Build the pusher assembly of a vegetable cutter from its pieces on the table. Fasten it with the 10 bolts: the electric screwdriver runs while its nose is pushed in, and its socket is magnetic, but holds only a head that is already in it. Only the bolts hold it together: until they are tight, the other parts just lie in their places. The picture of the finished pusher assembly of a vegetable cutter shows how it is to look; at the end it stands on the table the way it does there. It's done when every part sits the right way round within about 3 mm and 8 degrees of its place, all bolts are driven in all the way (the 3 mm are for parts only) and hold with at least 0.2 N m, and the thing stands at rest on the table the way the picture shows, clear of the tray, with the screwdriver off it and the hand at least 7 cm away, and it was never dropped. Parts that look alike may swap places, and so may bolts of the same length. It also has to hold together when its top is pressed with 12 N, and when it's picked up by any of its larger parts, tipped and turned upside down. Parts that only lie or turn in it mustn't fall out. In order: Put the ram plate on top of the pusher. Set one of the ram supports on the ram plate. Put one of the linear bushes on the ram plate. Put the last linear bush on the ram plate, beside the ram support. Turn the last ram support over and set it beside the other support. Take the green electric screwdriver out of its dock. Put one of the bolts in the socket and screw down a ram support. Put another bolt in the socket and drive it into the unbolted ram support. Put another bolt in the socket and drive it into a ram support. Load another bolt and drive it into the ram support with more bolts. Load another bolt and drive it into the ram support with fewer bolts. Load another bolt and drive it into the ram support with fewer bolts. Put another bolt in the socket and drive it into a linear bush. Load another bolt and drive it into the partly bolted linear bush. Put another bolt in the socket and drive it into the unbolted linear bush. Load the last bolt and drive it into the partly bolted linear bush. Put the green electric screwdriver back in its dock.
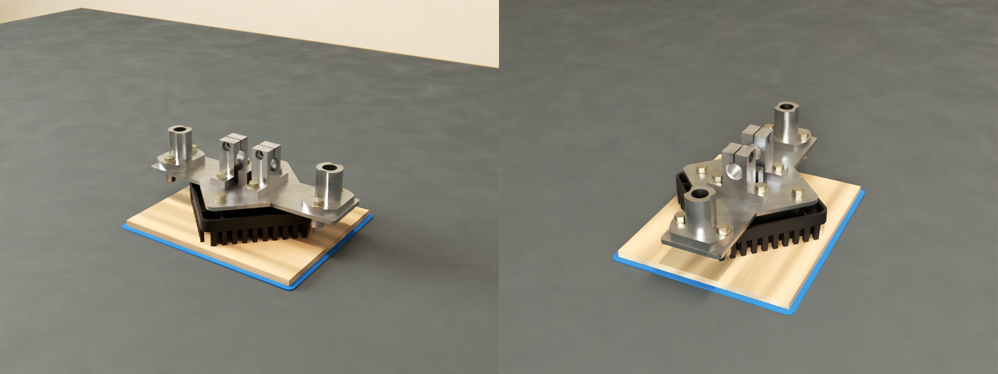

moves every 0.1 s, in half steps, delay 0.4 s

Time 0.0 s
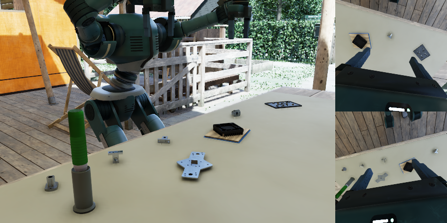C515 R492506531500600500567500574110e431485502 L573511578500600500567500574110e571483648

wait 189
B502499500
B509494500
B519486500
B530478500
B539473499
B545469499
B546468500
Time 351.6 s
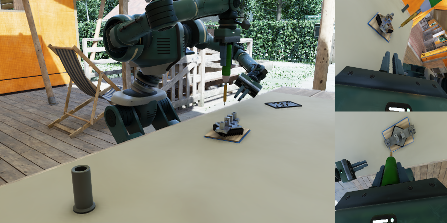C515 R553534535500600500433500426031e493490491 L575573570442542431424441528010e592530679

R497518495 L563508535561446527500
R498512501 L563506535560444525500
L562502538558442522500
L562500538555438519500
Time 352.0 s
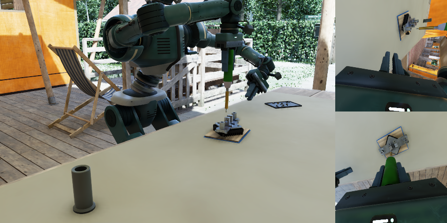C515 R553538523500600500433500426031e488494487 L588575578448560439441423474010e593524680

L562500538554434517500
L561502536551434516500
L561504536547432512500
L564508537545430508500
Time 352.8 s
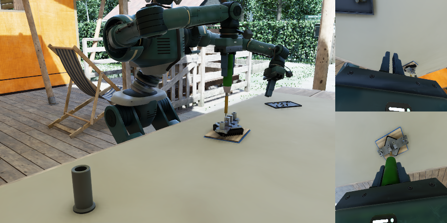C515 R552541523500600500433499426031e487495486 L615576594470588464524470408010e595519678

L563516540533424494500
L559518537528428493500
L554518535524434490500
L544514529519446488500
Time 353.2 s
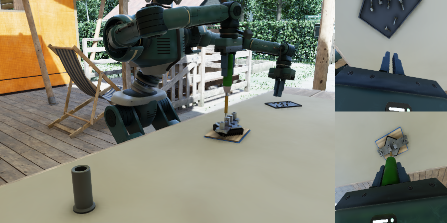C515 R552541523500600500433499426031e487495486 L629578602483596479570497429010e597519676

L531508520512464492500
L518504513506480495500
L507500505
hold
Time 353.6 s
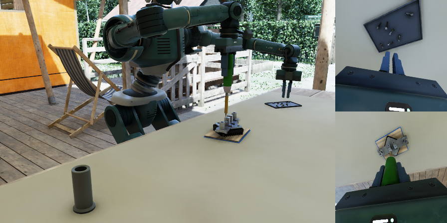C515 R552541523500600500433499426031e487495486 L641582610495600495597503475010e599519672

L500500500500500500500
hold
hold
hold
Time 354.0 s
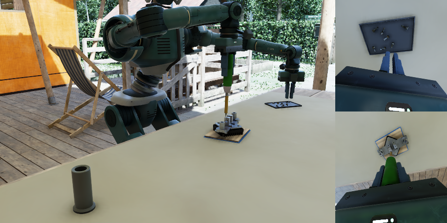C515 R552541523500600500433499426031e487495486 L646583613500600500600500493010e599519671

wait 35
R500500500 L501502502500498500500
R500502500 L502506504
R500504500 L500510504500498500500
R500504500 L500510504500498500500
R500504500 L501510506500498500500
R502502499 L501510506500498500500
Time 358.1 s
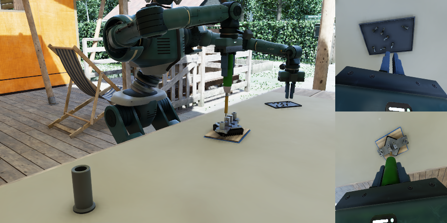C515 R552541523500600500433499426031e487495486 L646583613500600500600500493010e599519671

R503502501 L501510506500498500500
R501502502 L501510506500498500500
L500512504
R500502500 L500512500
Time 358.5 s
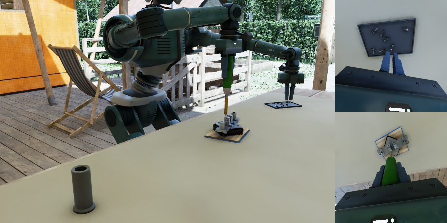C515 R552542523500600500433499426031e487496486 L646585614500600500600500495010e599520671

R500504500 L502510499
R500504500 L502510499
R500502500 L500510500
R500502500 L497512499
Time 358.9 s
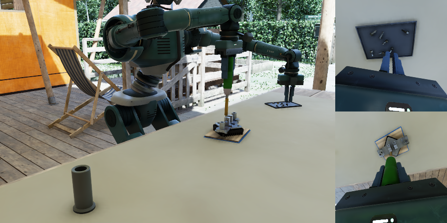C515 R552543523500600500433499426031e488496486 L646588615500600500600500496010e599520671

R498504501 L497512499
R498504501 L498512501
R498502501 L500510500
R500502500 L500510500
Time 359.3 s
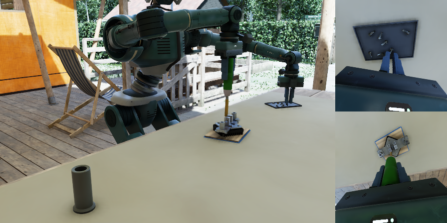C515 R553544523500600500433499426031e488497486 L646590615500600500600500496010e599521671

R500504500 L499508498
R500504500
R498508501 L499502498
hold
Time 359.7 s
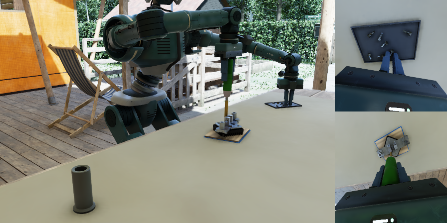C515 R552545523500600500433499426031e488497486 L646593615500600500600500496010e599522671

R500508500
R500508500
L500502500500500500491
hold
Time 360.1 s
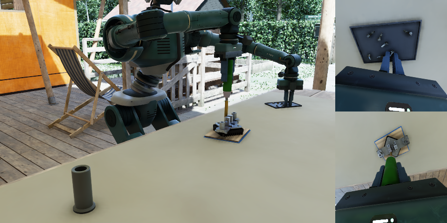C515 R552546523500600499433499426031e488497486 L646593615500600500600500496010e599522670

hold
hold
hold
hold
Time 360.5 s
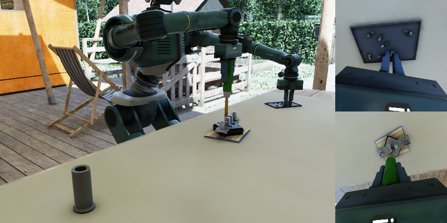C515 R552546523500600500433500426031e487498486 L646593615500600500600500496005e599522670

hold
hold
hold
hold
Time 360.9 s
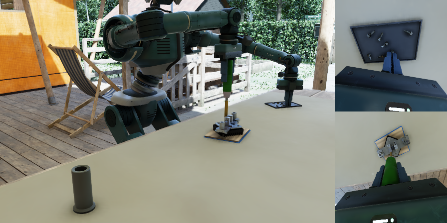C515 R552546523500600500433500426031e487498486 L646593615500600500600500496003e599522670

R499502498
R501496497
R504498498
R503500501
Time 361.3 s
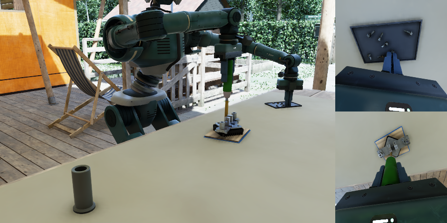C515 R552546523501600500433500426031e487498486 L646593615500600500600500496003e599522670

hold
R499500503
R497500504
R496500502
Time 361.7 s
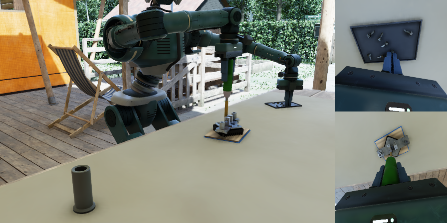C515 R553545523499600500433499426031e488498486 L646593615500600500600500496003e599522670

R496500500
R496500497
R500500496500500500500
R502500495
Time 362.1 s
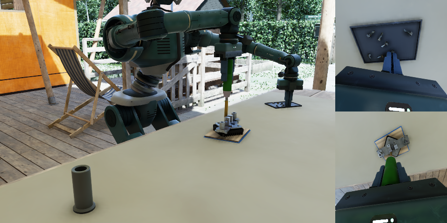C515 R552545523500600499433499426031e488497486 L646593615500600500600500496003e599522670

R504502495
R505500497
R504500503
hold
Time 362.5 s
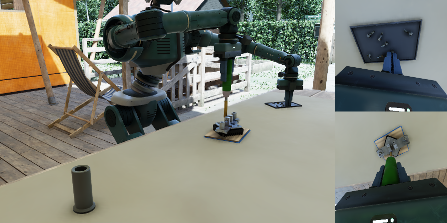C515 R552545523500600500433500426031e487498486 L646593615500600500600500496003e599522670

hold
R499500503
hold
R500502500
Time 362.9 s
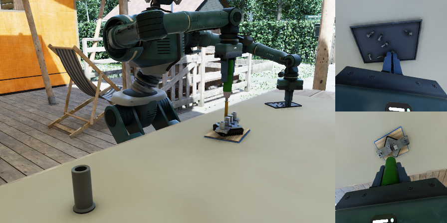C515 R552546522500600500433499426031e487498486 L646593615500600500600500496003e599522671

hold
R500500500
hold
hold
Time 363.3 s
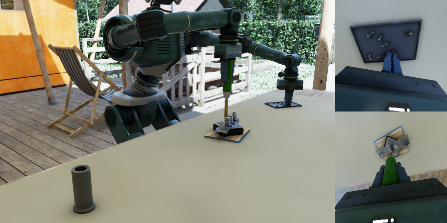C515 R552546523500600499433499426031e487498486 L646593615500600500600500496003e599522671

Re504526498
hold
R500506500
R501510502
R500514500
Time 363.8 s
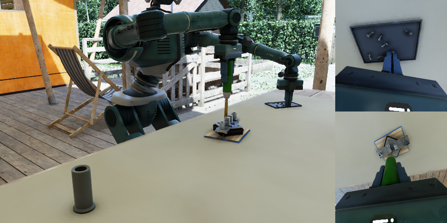C515 R552546523500600499433500426031e487498486 L646593615500600500600500496003e599522671

R500512500
R500514500
hold
hold
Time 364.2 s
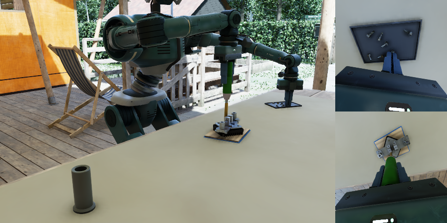C515 R552548523500600499433499426031e488502485 L646593615500600500600500496003e599522670

hold
hold
hold
hold
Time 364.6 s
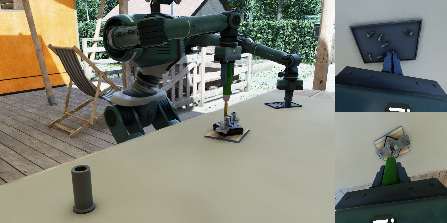C515 R552548523500600499433499426031e488502485 L646593615500600500600500496003e599522670

hold
R501510502
hold
hold
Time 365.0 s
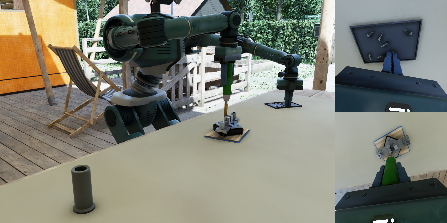C515 R552548523500600499433499426031e488502485 L646593615500600500600500496003e599522670

R500510500
hold
R500510500
R502510499
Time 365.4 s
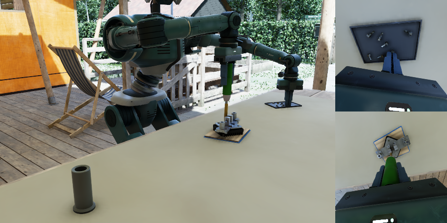C515 R552549523500600499433499426031e488502485 L646593615500600500600500496003e599522670

hold
R501510502
R501512502
hold
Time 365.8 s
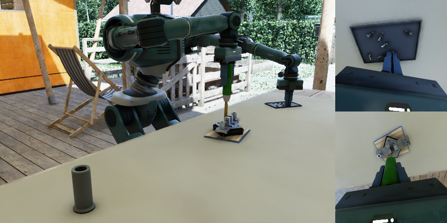C515 R552549523500600499433499426031e488503485 L646593615500600500600500496003e599522670

hold
hold
hold
R502510499
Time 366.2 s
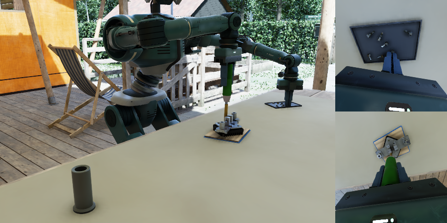C515 R552550523500600499433499426031e488503485 L646593615500600500600500496003e599522670

R500512500
hold
hold
hold
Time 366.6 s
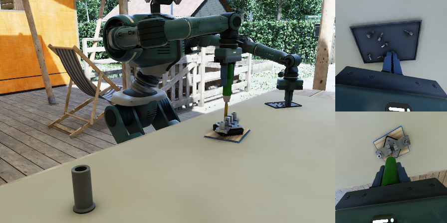C515 R552550523499600499433499426031e488503485 L646593615500600500600500496003e599522670

R501512502
hold
hold
hold
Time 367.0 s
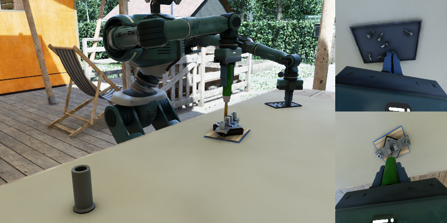C515 R552550523500600499433499426031e488503485 L646593615500600500600500496003e599522670

hold
hold
R502512499
hold
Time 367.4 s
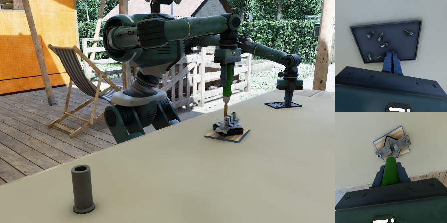C515 R552550523500600499433499426031e488503485 L646593615500600500600500496003e599522670

hold
hold
hold
hold
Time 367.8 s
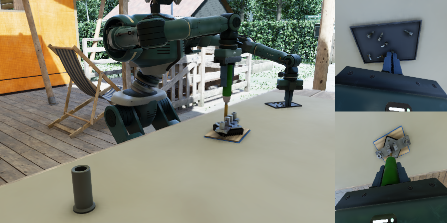C515 R552550523500600499433499426031e488503485 L646593615500600500600500496003e599522670

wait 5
Re503544501
hold
hold
hold
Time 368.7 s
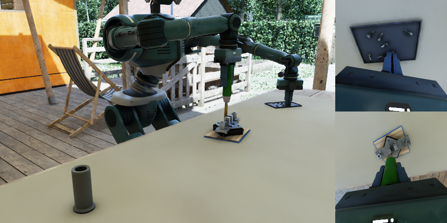C515 R552550523500600499433499426031e488503485 L646593615500600500600500496003e599522670

hold
hold
hold
hold
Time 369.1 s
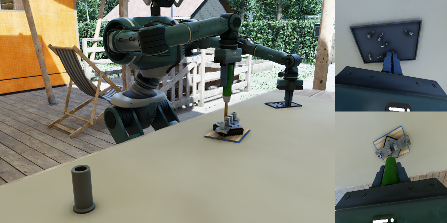C515 R552550523500600499433499426031e489508486 L646593615500600500600500496003e599524671

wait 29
R501510502 L500498500
R503506501 L499492498
R503498501 L495480496498504501500
R502488499 L488468490495514503500
R500478500 L477462481490530507500
R499460503e498474501 L462462470485548510500
R499446503e497452504 L447462462480562510500
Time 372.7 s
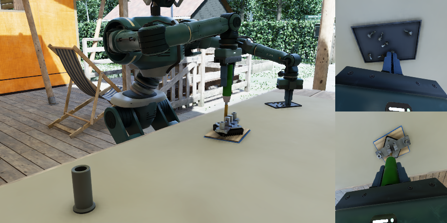C515 R552550523499600499433499426031e489508486 L646592615500600500600500496003e599523671

R499440503e496442506 L441464459475570508500
R499442512e499440512 L436470459470574507500
R499450525 L432478459465576507500
R501464546 L430484460463576503500
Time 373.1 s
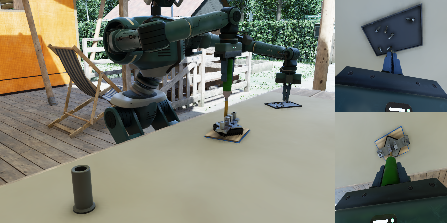C515 R552544523500600500433500426031e489505486 L640584610494600492595503469003e598521673

R504478565e529476526 L433486458462574500500
R504488579 L433490458459572494500
R502492587 L433490458455572492500
R501494585 L433492458452570491500
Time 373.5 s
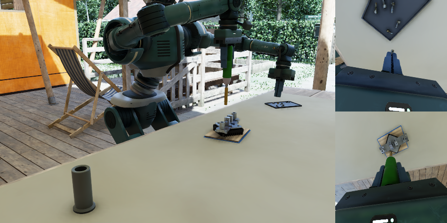C515 R552533526500600499433500426031e489494488 L626578601481595477565495424003e597520676

R503496575 L431494457451568487500
R503496555 L431496457449566484500
R502494535 L433494458445564481500e496504502
R500494518 L435492457444560479500
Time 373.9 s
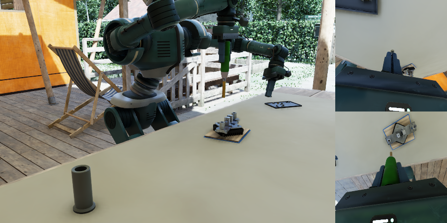C515 R553531543500600499433499426031e496490494 L612576592468587462517466408003e595522679

L435494457442556476500
L435496457440554475500
L436494459439552473500
L437494460437548469500
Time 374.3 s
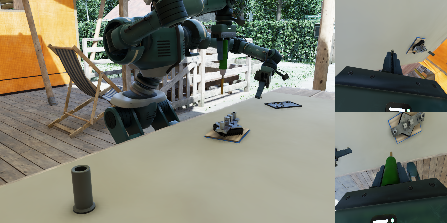C515 R553530554500600499433500426031e502487500 L597575582457574449470435430003e594523680

L437494460434544468500
L437494460433540467500
L439494459433536465500
L440494461432532463500
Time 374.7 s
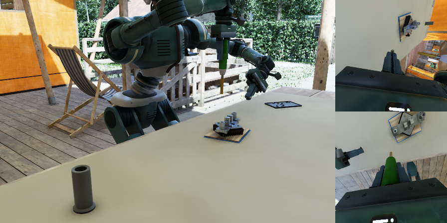C515 R553530554500600499433500426031e503487500 L583574573447559438438424481003e594527679

L439496464431528461500e490550485
L442496467434524464500
L449494470442518467500
L460494478455512474500
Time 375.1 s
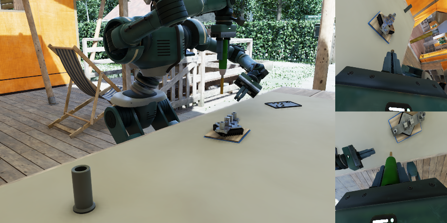C515 R553530554500600499433500426031e503487500 L570572565441540430423446534003e593535676

L473496487469508482500
L487498493484504490500
L494500496
hold
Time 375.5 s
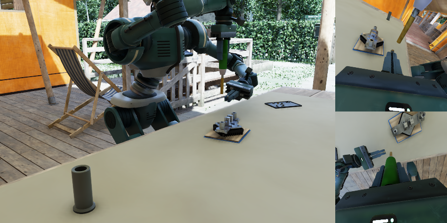C515 R553530554500600499433500426031e502487500 L559571558437523426422488562003e590546673

L500500500
hold
hold
hold
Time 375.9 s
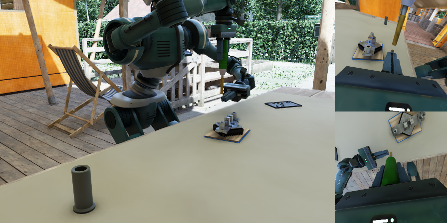C515 R553530554500600499433500426031e502487500 L556571556437519425424500564003e588550672

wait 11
R502498504
R506498508
R510500511
R513502511
R512504510
R508504507
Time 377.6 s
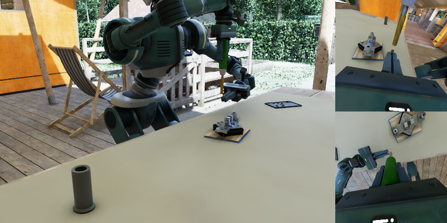C515 R553530555500600499433500426031e503487500 L556571556437519425424500564003e588550672

R505504506
R502506504
R501506502
hold
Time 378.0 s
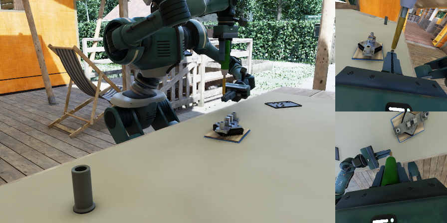C515 R556531557500600499433499426031e505487503 L556571556437519425424500564003e588550672

R500502500500480500500 L500498500498500501500
R502502499500438500500
R501502497500404500500
R501500497500392500500
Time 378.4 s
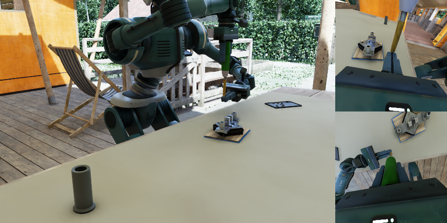C515 R556532557500600499433500426031e506488503 L556571556437519425424499564003e588550672

R498500496499390498500e498504496
R498500496499390498500e495494496
R498502496500432500500
R499502498500516500500
